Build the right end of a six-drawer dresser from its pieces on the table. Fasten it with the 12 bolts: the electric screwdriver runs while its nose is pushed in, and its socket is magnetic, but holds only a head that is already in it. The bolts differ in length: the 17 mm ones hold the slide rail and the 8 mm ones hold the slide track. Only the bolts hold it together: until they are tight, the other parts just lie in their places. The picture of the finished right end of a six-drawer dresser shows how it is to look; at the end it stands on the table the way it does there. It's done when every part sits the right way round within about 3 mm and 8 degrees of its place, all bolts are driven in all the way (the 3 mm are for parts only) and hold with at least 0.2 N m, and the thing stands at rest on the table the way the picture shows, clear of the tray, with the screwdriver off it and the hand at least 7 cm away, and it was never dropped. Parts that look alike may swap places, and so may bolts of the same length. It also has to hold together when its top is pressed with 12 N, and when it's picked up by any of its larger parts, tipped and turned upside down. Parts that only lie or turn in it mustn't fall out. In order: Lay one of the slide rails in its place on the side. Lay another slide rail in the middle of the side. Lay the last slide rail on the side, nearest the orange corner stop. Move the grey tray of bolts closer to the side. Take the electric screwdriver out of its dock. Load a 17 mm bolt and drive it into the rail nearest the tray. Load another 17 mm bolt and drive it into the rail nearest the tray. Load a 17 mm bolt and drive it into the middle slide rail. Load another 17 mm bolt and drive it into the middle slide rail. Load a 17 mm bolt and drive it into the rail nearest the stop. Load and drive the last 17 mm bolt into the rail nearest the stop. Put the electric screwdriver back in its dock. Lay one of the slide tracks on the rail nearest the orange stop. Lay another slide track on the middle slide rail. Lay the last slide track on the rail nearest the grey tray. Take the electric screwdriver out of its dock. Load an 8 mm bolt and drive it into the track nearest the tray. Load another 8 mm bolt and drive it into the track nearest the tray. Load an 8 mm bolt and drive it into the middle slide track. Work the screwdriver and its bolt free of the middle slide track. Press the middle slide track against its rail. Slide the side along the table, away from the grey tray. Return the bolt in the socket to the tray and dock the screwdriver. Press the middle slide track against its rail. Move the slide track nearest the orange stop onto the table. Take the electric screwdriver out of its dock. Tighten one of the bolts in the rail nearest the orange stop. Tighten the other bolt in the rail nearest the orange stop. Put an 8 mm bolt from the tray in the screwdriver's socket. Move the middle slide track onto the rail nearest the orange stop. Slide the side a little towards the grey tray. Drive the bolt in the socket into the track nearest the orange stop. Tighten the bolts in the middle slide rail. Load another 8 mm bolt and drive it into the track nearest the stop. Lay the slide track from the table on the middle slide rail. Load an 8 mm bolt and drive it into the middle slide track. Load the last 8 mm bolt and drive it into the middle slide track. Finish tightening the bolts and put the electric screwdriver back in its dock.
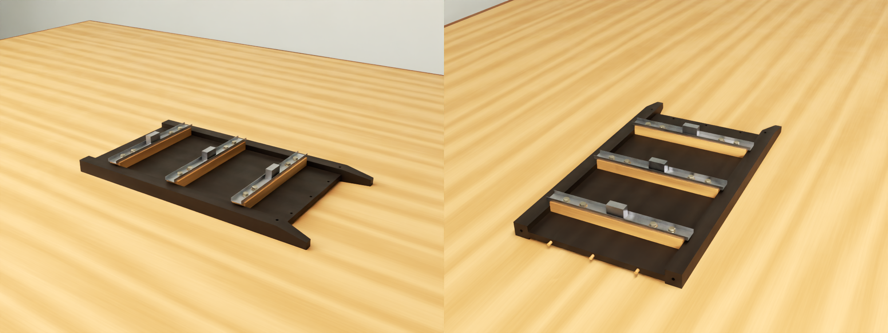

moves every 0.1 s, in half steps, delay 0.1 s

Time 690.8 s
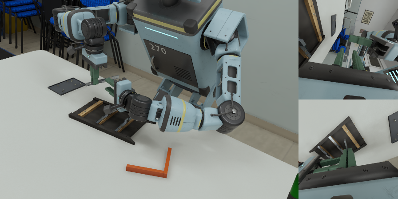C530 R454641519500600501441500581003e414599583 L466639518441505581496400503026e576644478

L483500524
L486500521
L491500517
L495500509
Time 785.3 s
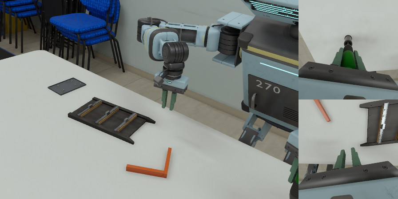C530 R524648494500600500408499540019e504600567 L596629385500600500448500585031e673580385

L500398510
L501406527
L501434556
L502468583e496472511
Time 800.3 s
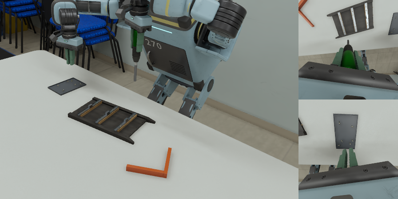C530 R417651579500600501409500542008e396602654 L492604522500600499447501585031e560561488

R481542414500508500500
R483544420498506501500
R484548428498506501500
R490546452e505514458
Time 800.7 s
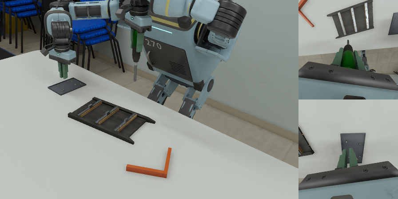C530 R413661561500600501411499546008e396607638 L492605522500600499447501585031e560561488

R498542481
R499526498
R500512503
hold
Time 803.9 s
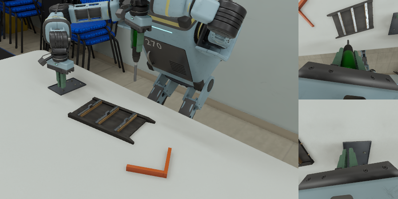C530 R412668557500600500412500547008e396610632 L492604522500600500447500585031e560561488

R497510500
R497508500
R498510501
R500510500
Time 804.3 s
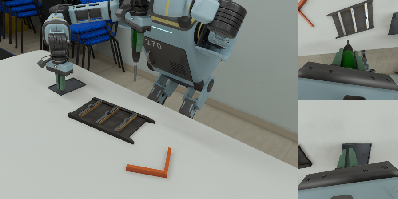C530 R411670557500600500412500547008e397611632 L492605522500600500447500585031e560561488

R500510500
R501508502
R501510502
R503510500
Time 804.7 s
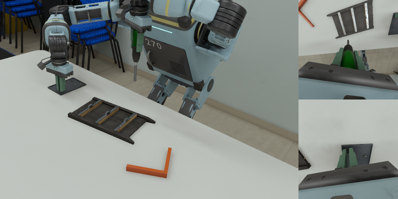C530 R411673557500600500412500547008e397612632 L492605522500600500447500585031e560561488

R502508499
R500506500
R498504501
R498504501
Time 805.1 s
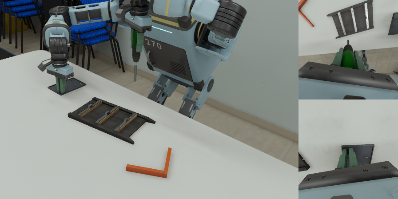C530 R411674557500600500412500547008e397612632 L492605522500600500447500585031e560561488

R498504501
hold
R500500500
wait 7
R500500500500500500492
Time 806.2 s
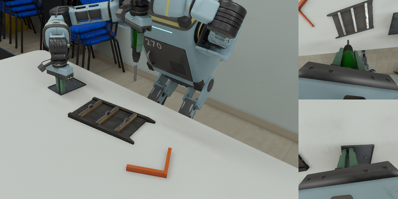C530 R411675557500600500412500547008e397613632 L492605522500600500447500585031e560561488

hold
hold
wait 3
R500498500
R500494500
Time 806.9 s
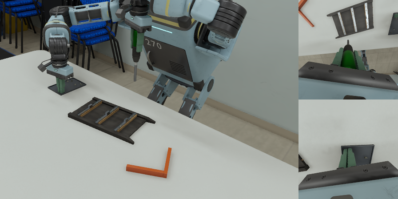C530 R411675557500600500412500547002e397613632 L492604522500600500447500585031e560561488

R499488498
R498484501
R498482501
R500482500
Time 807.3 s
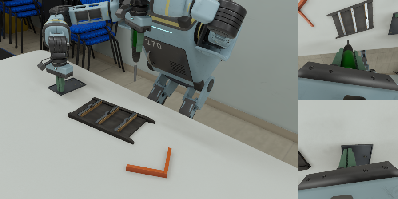C530 R411672557500600500412499547002e397612632 L492605522500600500447500585031e560561488

R502486499
hold
hold
hold
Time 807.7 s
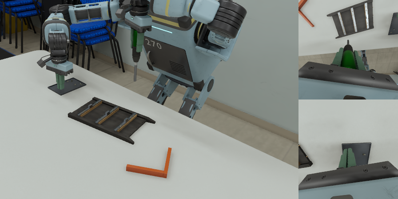C530 R411670557500600500412500547002e397611632 L492605522500600500447500585031e560561488

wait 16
R500490500 L494498505
R502470499 L481498515
R513452497495512491500 L465496527
R536444494485538474500 L447496539
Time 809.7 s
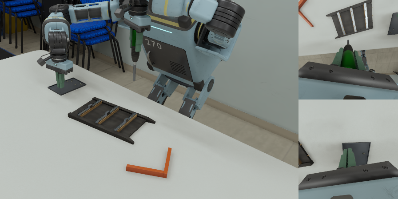C530 R411667557500600500412499547002e396610632 L490604523500600500447500585031e558561488

R555446490477558457500 L446498542500502500500
R566454484477568444500 L462500532
R571460480481570436500 L478500517
R574462480487568431500e502514552 L484502512
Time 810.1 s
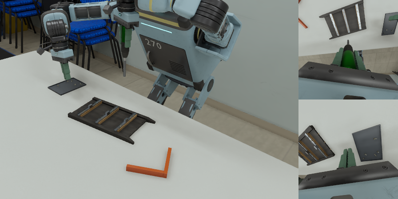C530 R421656555524596482439529574002e396610640 L481604531501600499448501585031e546560493

R575464482492566425500 L484502512e486494511
R577466485498560420500 L484500512
R579468487503554416500 L486498511
R583478486508548413500 L487504510
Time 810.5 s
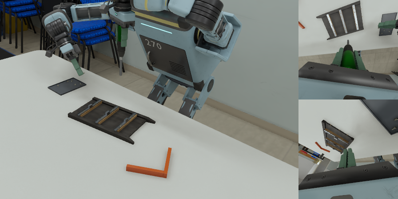C530 R437648551555572458502549587002e397613650 L477605534500600500448500585031e543559495

R589488484511540410500 L487504510
R595496482515532409500 L487504510
R594502474515522419500 L490502510
R587506465512514440500 L492502509
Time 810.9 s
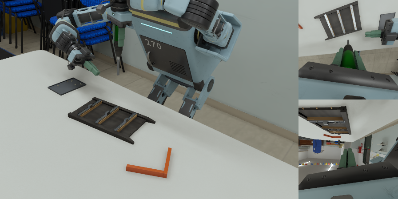C530 R456644547575534443553522582002e400623655 L474606536500600500448501585031e540559497

R573506460506508465500e515546455 L491500507
R557506466502502486500 L492500506
R537506476 L495500504
R517504489
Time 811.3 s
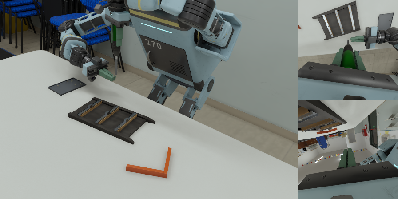C530 R472645540578514439562500579002e404634646 L472606537500600499448501585031e538559498

hold
hold
hold
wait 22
L501502502
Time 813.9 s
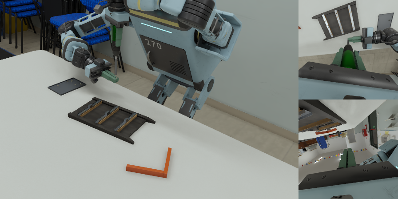C530 R474646538578514439562500579002e404635644 L472606538500600500448501585031e537559498

L502506506
L504508505
L502508503
L501508502
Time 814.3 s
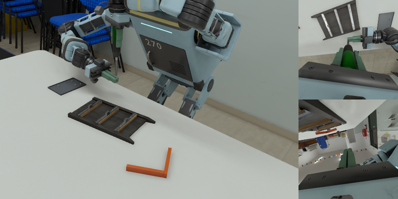C530 R474646538578514439562500579002e404635644 L473608538500600500448501585031e537560498

L500508500
L500508500
L500508500
L500508500
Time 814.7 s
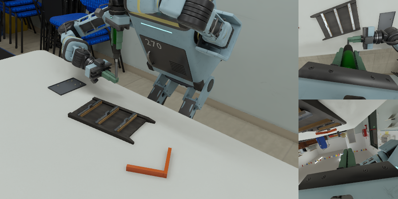C530 R474646539578514439562500579002e404635644 L473610538500600500448501585031e537561497

L500512500
L500512500
L500512500
L500512500
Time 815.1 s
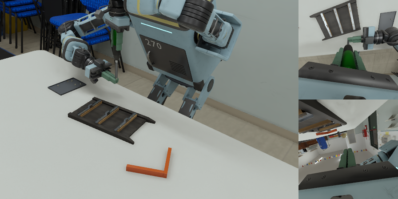C530 R474647538578515439562500579001e404634644 L473611538500600500448500585031e537561497

hold
L500508500500500500500
hold
L498504501
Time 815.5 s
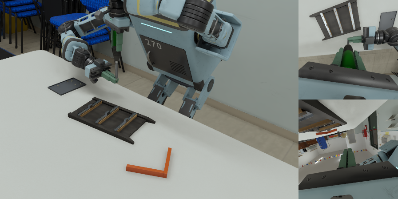C530 R474647538578515439562500579001e404634644 L473612538501600500448501585031e537562497

L498500501
L498494501
L498492501
L498494501
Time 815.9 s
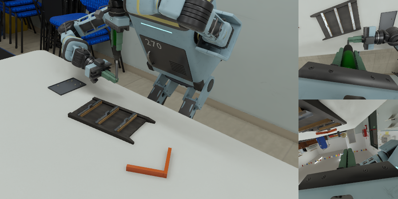C530 R474646538578514439562500579002e404634644 L473611538501600499448501585031e537561497

hold
hold
L498498501
hold
hold
hold
hold
hold
hold
hold
hold
hold
hold
hold
hold
hold
hold
hold
hold
hold
L498496501
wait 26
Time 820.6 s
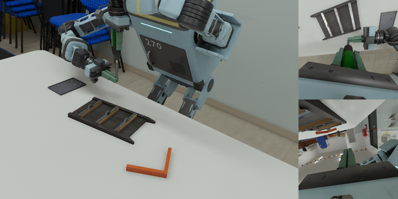C530 R474646539578514439562500579002e404635644 L473611538501600499448501585031e537561497

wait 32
R502502499500500500514
R502502499500500500507
hold
L502498499
R498500501
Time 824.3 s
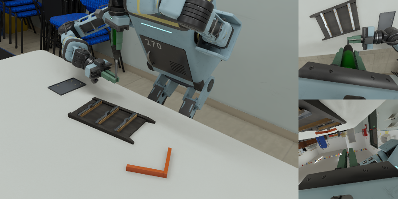C530 R474646538578513439562500579008e404635644 L473610539500600500448500585031e537561497

R490496510
R476492521
R457488536510502503500
R440486550523502507500
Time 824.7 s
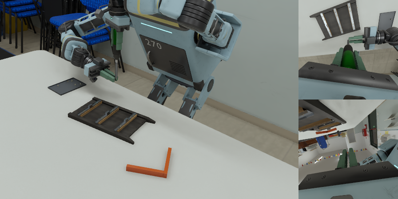C530 R472645540578514439562500579008e404634647 L473610538500600500448500585031e537561497

R432492556543506512500 L493506498
R434500555558512518500 L481518495
R435504551568516523500 L469530489e479512506
R434512549571522526500 L451540483
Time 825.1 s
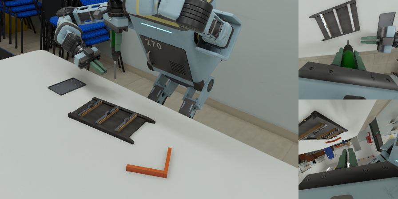C530 R458644552573538442566483573008e399617658 L471612538500600500448500585031e536563497

R430518550572530530500 L441548480
R429530556572536533500 L449546487
R427538560572542537500 L464536493
R426550561570548544500 L472530494
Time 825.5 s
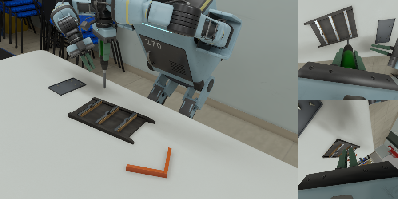C530 R443647563550577460584468543008e397603660 L460622534501600500448500585031e528568499

R428556557564548546500e491480459 L478528494
R432558553553546545500 L485530497
R443554544539538540500 L492528499e494510502
R469552525524522524500 L497524500
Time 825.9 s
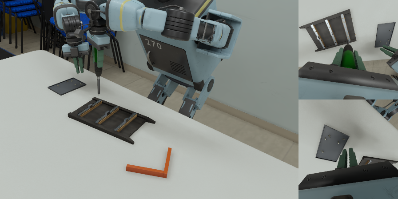C530 R428659575512599491599488499008e396599653 L455629533500600500448500585031e525573500

R492546506 L500518500
R502528499502500503500 L500508500
L500502500
R501502502500500500500 L500498500
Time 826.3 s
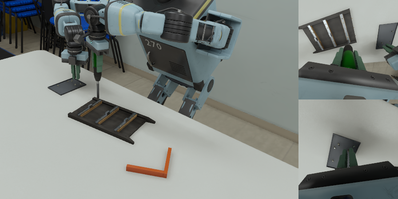C530 R423668578500600501599500488008e395602649 L455633533500600500448500585031e524574500

hold
R500500500
hold
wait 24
L501502502
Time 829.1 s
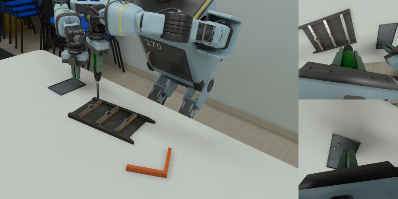C530 R424668578500600501599500488008e395603649 L455633533500600500448500585031e524574500

L504504505
L505506506
L502506503
L501506502
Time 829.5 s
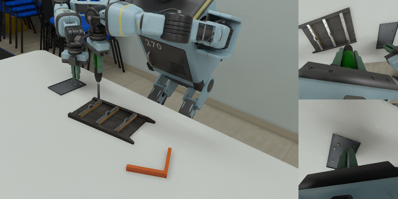C530 R424668578500600501599500488008e395603649 L455634534500600500448500585031e524575500

L500506500
L500506500
L500508500
L498508501
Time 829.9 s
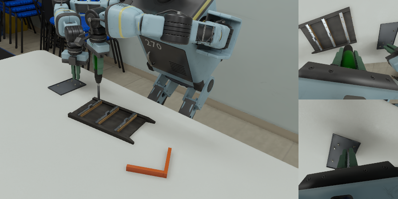C530 R424668578500600501599500488008e395603649 L455636534500600500448500585031e524576500

L498508501
L500506500
hold
L500498500
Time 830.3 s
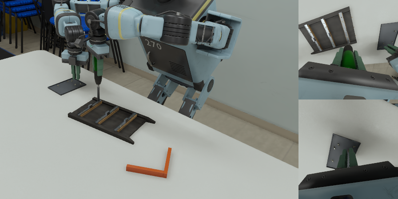C530 R424668578500600501599500488008e395603649 L455637534500600500448500585031e524576500

hold
hold
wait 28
L503498500
L504500502
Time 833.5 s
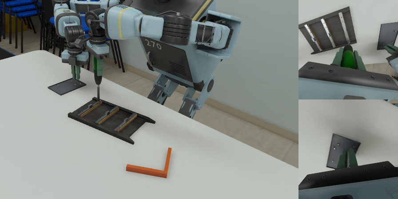C530 R424668578500600501599500488008e395603649 L455637534500600500448500585031e524577500

L501500502
hold
L497500500
hold
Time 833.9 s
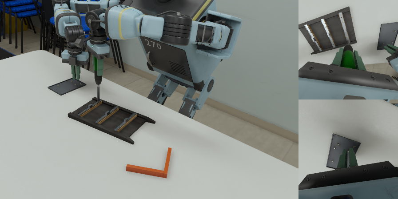C530 R424668578500600501599500488008e396603649 L455637534500600500448500585031e524576500

L499500498
hold
L500500497
hold
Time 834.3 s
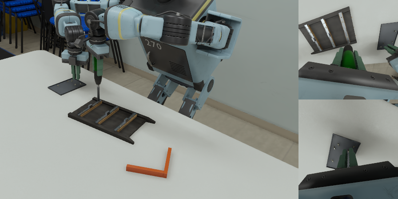C530 R424668578500600501599500488008e396603649 L455637534500600500448500585031e524577500

L502500499
hold
L500500500
hold
